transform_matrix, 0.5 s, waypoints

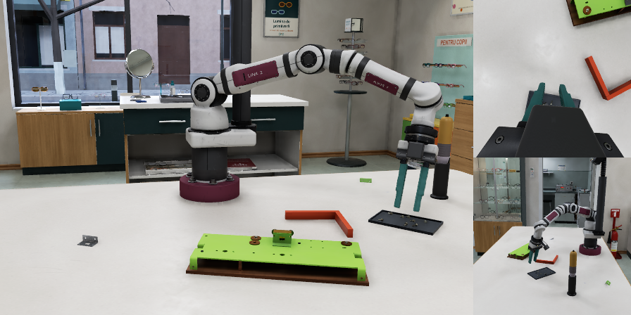R 400 372 68, 21 -26 -94, -67 -74 5, 29. Camera 1318 -231 385, -95 22 -20, 23 97 1
matrix: 0.707 -0.675 0.212 0.400 -0.626 -0.736 -0.257 0.372 0.330 0.049 -0.943 0.068; gripper: 0.029

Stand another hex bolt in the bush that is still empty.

matrix: 0.251 -0.967 0.052 0.379 -0.964 -0.254 -0.079 0.412 0.089 -0.031 -0.996 0.063
